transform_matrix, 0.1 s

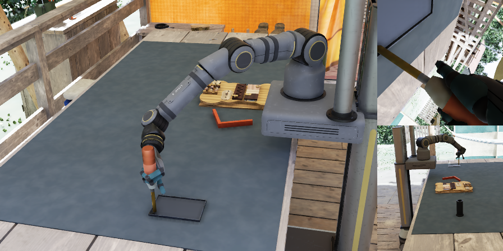R 454 532 117, 43 82 -38, -89 45 -6, 0, tips 58 79 65, 17 26 67, 4 21 56. Base. Camera 32 1505 831, 24 -85 -46, -97 -26 -4
matrix: -0.118 -0.893 0.434 0.454 -0.361 0.445 0.819 0.532 -0.925 -0.060 -0.375 0.117; gripper: 0.000; thumb: 0.058 0.079 0.065; index: 0.017 0.026 0.067; middle: 0.004 0.021 0.056
base: 0.000 0.000 0.000

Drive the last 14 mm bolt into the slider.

matrix: -0.107 -0.900 0.423 0.456 -0.358 0.432 0.828 0.535 -0.928 -0.063 -0.368 0.118; thumb: 0.054 0.080 0.068; index: 0.018 0.025 0.060; middle: 0.005 0.025 0.051
